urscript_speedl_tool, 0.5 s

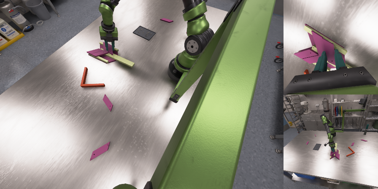R -205 482 540, -21 98 -3, 96 21 20, 27. Camera 1282, 0 92 40, 100 0 0

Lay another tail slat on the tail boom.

speedl(in_tool([0.000, 0.001, 0.002, 0.00, 0.00, 0.00]), a=5)
rq_move(142)
